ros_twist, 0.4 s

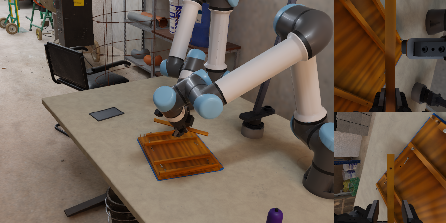R 388 -79 914, 61 35 -71, -62 -36 -70, 34. L 392 3 898, -61 -36 -70, -61 -35 71, 12. Camera 1157 989 1547, -51 -75 -43, -83 55 4

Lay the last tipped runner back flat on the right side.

right_twist: {linear: {x: 0.022, y: 0.020, z: -0.030}, angular: {x: 0.00, y: -0.02, z: 0.00}}
right_gripper: {position: 0.030}
left_twist: {linear: {x: 0.000, y: 0.000, z: 0.000}, angular: {x: 0.00, y: 0.00, z: 0.00}}
left_gripper: {position: 0.000}
